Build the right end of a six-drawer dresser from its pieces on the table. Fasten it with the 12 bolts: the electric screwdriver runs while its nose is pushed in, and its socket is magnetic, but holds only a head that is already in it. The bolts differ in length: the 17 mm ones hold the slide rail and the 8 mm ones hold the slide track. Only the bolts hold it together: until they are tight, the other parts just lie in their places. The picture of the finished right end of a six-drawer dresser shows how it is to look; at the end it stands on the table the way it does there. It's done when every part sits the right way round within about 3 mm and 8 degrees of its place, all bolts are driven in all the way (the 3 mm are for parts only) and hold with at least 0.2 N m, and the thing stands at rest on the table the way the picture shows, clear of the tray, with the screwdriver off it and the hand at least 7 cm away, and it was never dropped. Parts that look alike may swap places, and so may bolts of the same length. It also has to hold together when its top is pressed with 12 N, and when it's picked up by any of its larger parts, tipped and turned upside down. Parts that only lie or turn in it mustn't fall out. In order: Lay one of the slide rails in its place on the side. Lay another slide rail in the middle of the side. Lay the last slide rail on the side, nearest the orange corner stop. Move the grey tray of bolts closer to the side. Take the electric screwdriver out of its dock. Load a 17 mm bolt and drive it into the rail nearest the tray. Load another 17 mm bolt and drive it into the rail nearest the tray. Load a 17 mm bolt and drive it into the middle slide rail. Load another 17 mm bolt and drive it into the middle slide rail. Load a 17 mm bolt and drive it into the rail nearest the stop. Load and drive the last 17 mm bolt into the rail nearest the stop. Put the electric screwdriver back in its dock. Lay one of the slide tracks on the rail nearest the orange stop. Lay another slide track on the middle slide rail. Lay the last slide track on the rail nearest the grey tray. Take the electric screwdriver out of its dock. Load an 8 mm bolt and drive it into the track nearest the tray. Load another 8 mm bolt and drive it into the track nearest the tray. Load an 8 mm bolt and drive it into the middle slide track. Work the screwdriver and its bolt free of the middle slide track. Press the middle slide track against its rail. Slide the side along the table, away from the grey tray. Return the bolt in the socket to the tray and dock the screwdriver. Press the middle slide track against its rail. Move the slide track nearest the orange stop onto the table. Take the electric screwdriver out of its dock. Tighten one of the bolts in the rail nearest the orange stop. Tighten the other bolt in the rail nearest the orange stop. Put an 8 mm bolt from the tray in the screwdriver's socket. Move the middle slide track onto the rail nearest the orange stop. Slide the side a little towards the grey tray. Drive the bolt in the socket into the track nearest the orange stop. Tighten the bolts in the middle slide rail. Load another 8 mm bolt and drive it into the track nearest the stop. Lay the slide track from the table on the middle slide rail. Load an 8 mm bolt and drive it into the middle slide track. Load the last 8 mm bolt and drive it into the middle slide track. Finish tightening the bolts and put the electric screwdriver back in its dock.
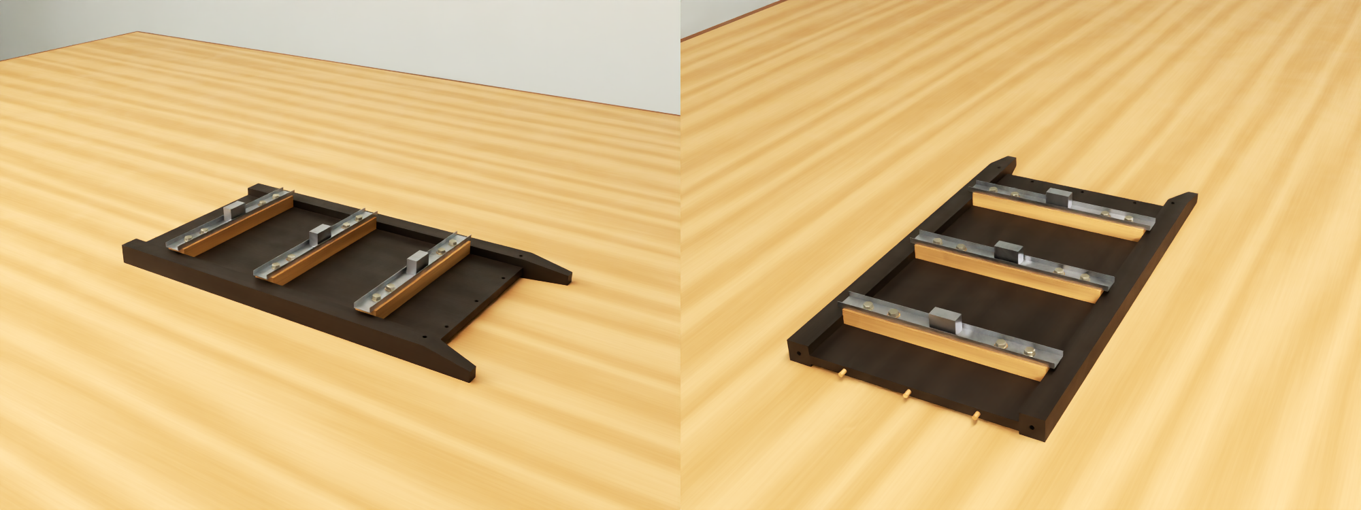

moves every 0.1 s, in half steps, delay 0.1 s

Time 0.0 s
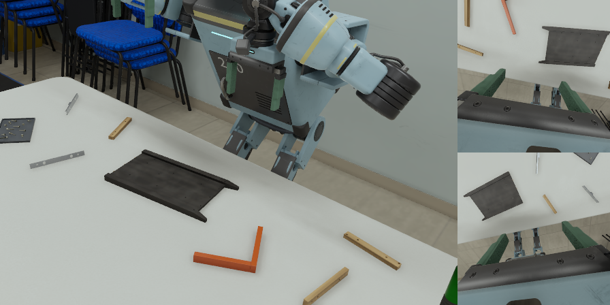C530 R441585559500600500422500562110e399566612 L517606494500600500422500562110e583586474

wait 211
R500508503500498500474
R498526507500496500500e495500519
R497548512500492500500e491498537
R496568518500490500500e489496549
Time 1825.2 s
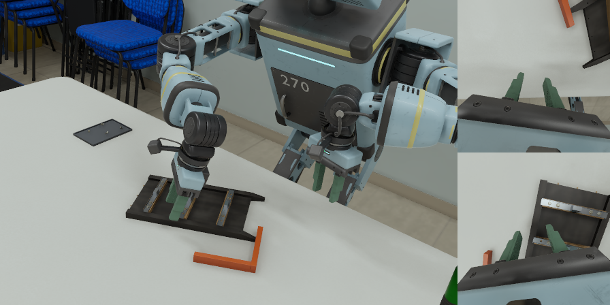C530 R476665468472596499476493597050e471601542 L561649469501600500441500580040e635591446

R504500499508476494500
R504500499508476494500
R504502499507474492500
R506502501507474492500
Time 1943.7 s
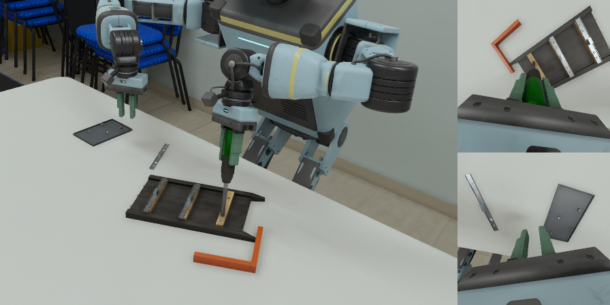C530 R434656564500600500402500519022e411595637 L507640482495594468447525581031e579581468

L502506519484502505500
L500498510491502505500
L501494504
L500486500501500502500
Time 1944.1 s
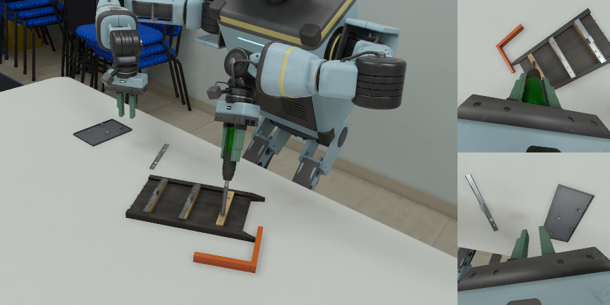C530 R434656564500600500402500519022e411595637 L508641487492589454446535577031e575581469

L500478497
L502476499509500498500
L500480503518500496500
L498478504529500492500
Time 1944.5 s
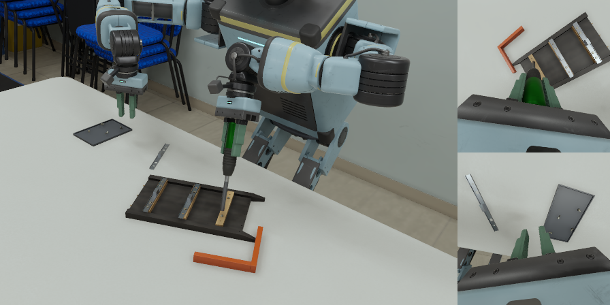C530 R434656564500600500402500519022e411595637 L508637487491590457446532578031e577579469

L496470508541500491500e516494498
Re500498500 L496466511547500491500
L497470510545500493500e512506499
Re500508500 L501494507535500493500
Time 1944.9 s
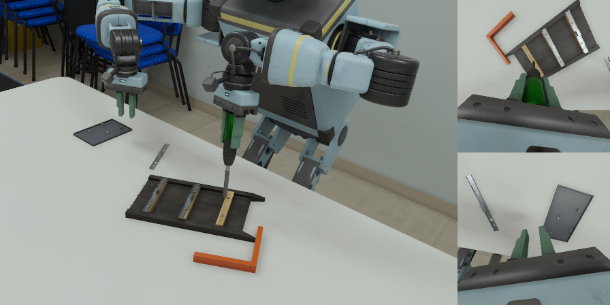C530 R434656564500600500402500519022e411594637 L507631488497599483447512584031e580579468

L500512503516500498500
L500522500504500499500
L503520500
hold
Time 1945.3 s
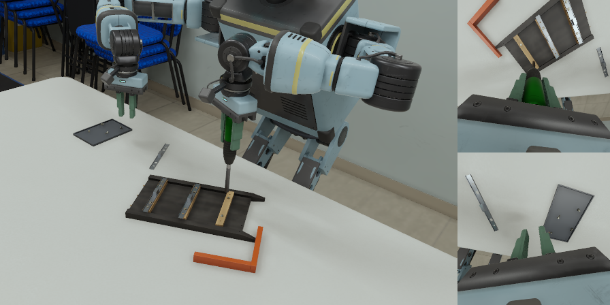C530 R434656564500600500402500519022e411595637 L507634489500600500448500585031e581581468

hold
hold
hold
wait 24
L505502503
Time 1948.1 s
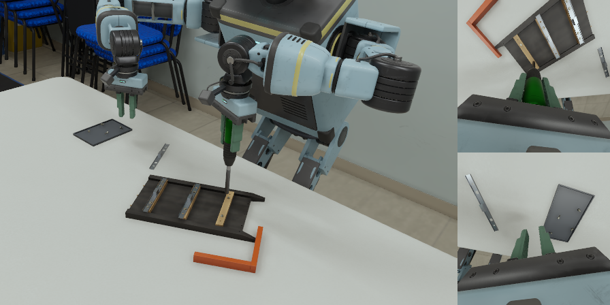C530 R434656564500600500402500519022e411595637 L507634489500600500448500585031e581581468

L511508507
L509510505
L504508502
L500506500
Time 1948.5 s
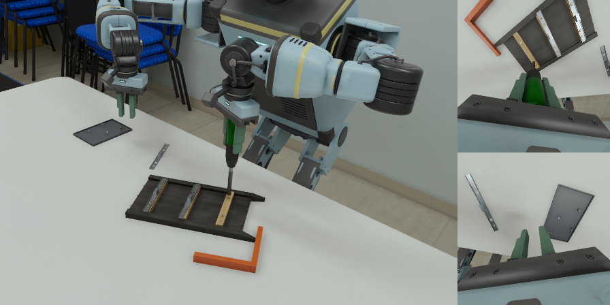C530 R434656564500600500402500519022e411595637 L509636490500600500448500585031e582582468

L499504498
hold
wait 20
L502500499
L502502499
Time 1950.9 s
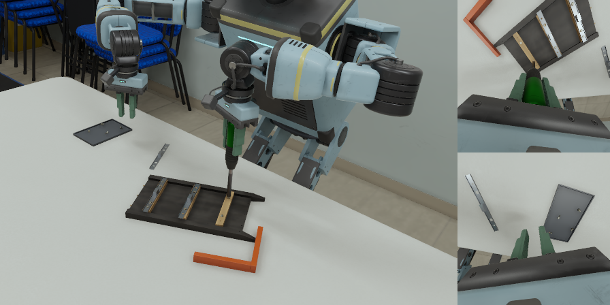C530 R434656564500600500402500519022e411595637 L509636490500600500448500585031e582583467

hold
L500502500
L498502501
hold
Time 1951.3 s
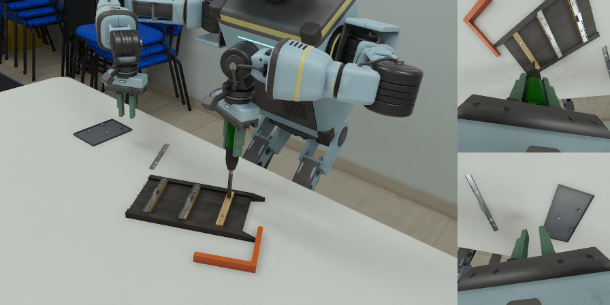C530 R434656564500600500402500519022e411595637 L509637490500600500448500585031e582583467

hold
hold
hold
hold
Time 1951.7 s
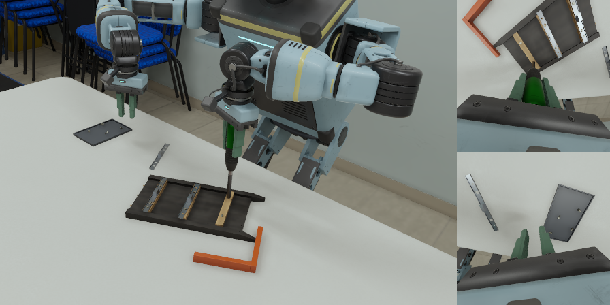C530 R434656564500600500402500519022e411595637 L508637490500600500448500585031e582583467

hold
hold
L500500500
L500502500
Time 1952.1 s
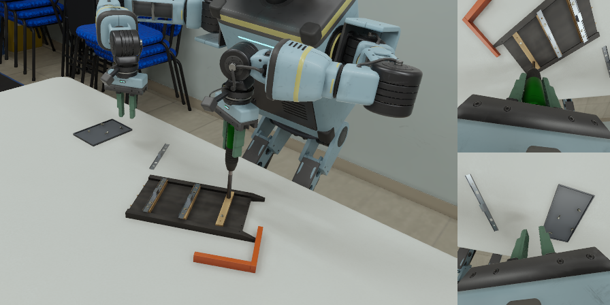C530 R434656564500600500402500519022e411595637 L508637490500600500448500585031e582583467

L500504500
L501506502
hold
hold
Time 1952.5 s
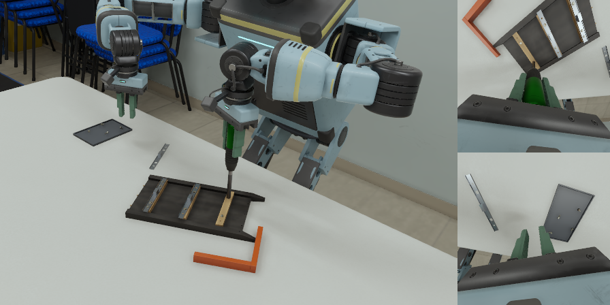C530 R434656564500600500402500519022e411595637 L508638490500600500448500585031e582583467

hold
hold
hold
hold
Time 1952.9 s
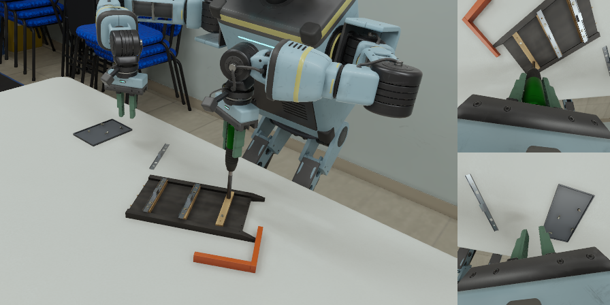C530 R434656564500600500402500519022e411595637 L509638490500600499448500585031e582583467

hold
hold
hold
hold
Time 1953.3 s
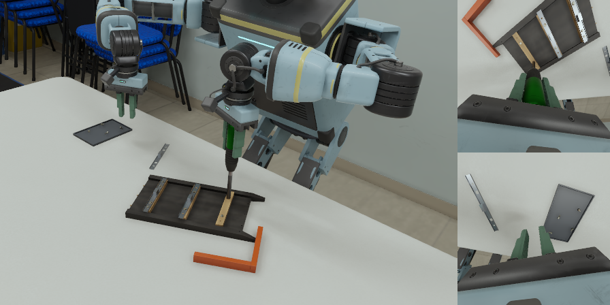C530 R434656564500600500402500519022e411595637 L509638490500600499448500585031e582583467

hold
hold
hold
hold
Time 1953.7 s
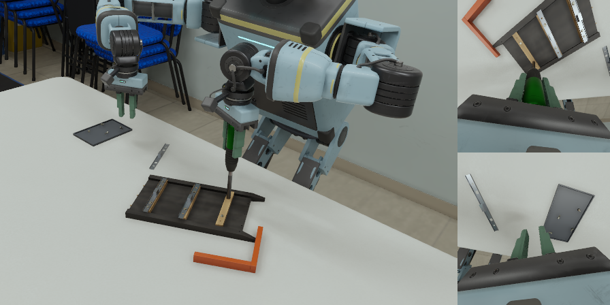C530 R434656564500600500402500519022e411595637 L509638490500600499448500585031e582583467

hold
hold
hold
hold
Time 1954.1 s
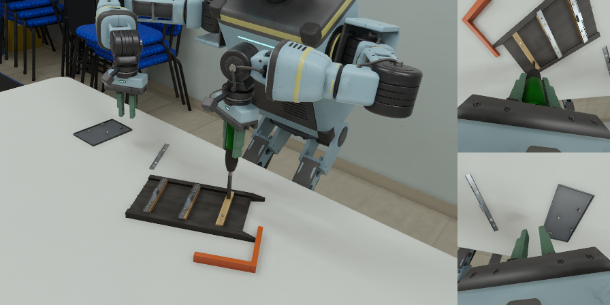C530 R434656564500600500402500519022e411595637 L509638490500600499448500585031e582583467

L500502500
hold
hold
hold
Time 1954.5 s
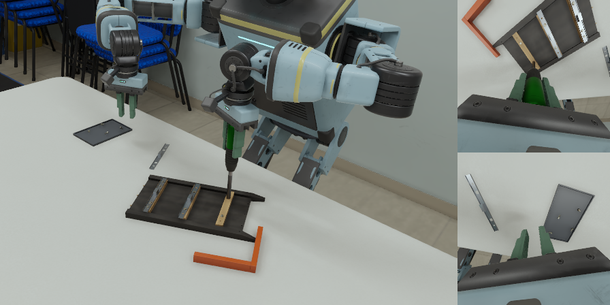C530 R434656564500600500402500519022e411595637 L509638490500600500448500585031e582583467

hold
hold
hold
hold
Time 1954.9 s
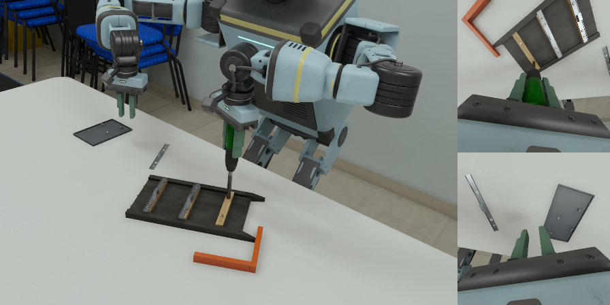C530 R434656564500600500402500519022e411595637 L509638490500600500448500585031e582583467

hold
hold
hold
hold
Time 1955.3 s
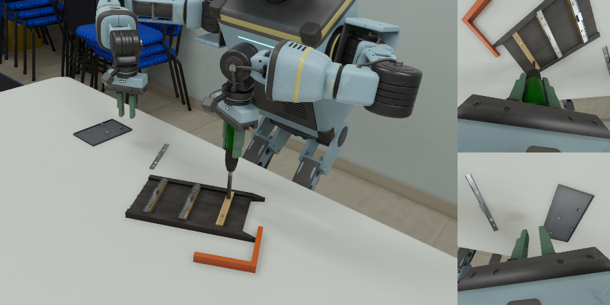C530 R434656564500600500402500519022e411595637 L508638490500600500448500585031e582583467

hold
hold
hold
hold
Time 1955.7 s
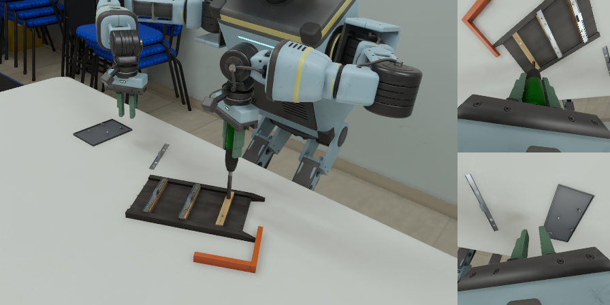C530 R434656564500600500402500519022e411595637 L508638490500600500448500585031e582583467

hold
hold
hold
hold
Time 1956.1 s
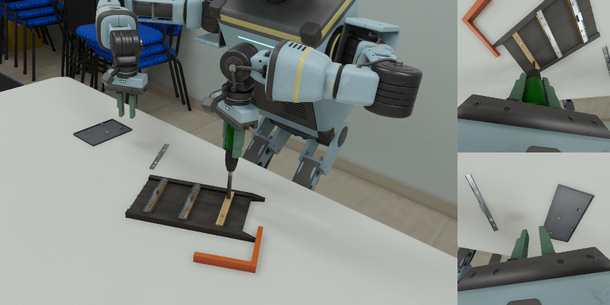C530 R434656564500600500402500519022e411595637 L508638490500600500448500585031e582583467

hold
hold
hold
hold
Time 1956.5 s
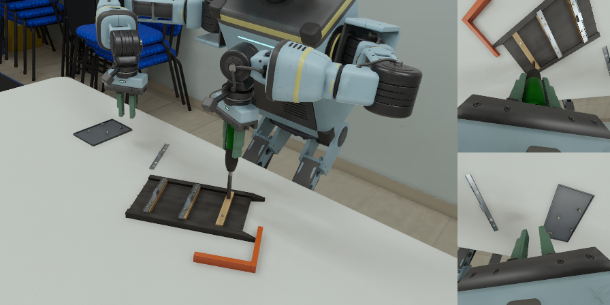C530 R434656564500600500402500519022e411595637 L508638490500600500448500585031e582583467

hold
hold
hold
hold
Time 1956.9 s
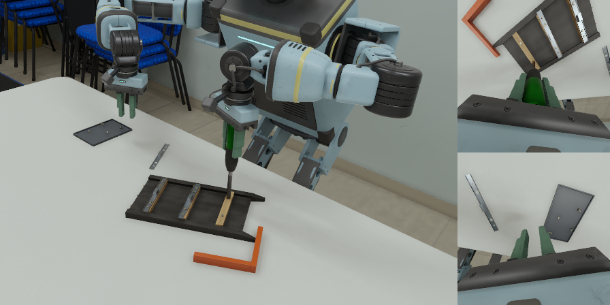C530 R434656564500600500402500519022e411595637 L508638490500600500448500585031e582583467

hold
hold
hold
L500504500
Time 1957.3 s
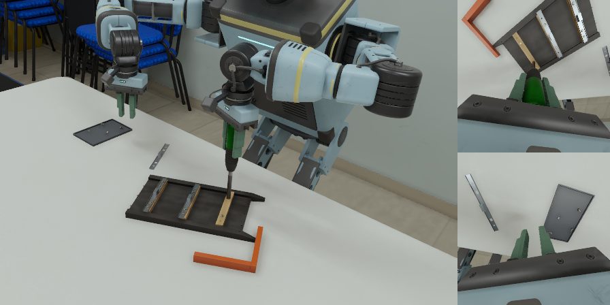C530 R434656564500600500402500519022e411595637 L508638490500600500448500585031e582583467

L500506500
hold
L500506500
L499508498
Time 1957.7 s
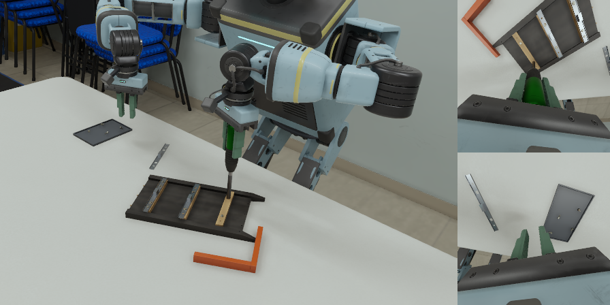C530 R434656564500600500402500519022e411595637 L508638490500600500448500585031e582583467

hold
hold
L500508500
hold
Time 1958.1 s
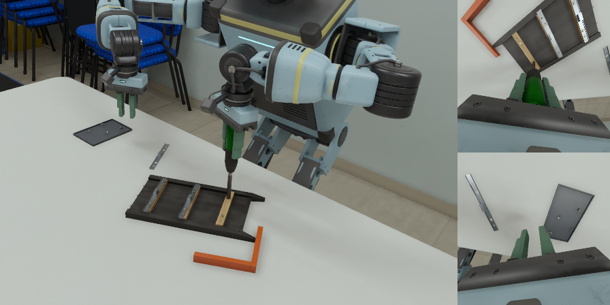C530 R434656564500600500402500519022e411595637 L508639490500600500448500585031e582584467

L500508500
L500508500
hold
hold
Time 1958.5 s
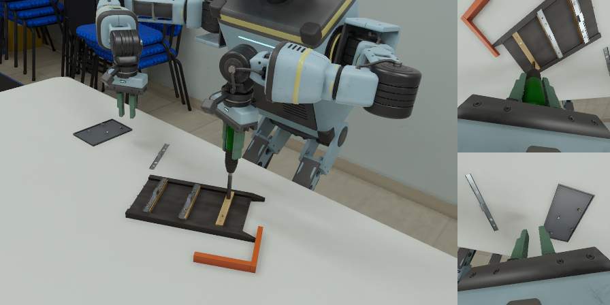C530 R434656564500600500402500519022e411595637 L508639490500600500447500585031e582584467

L502508499
hold
hold
hold
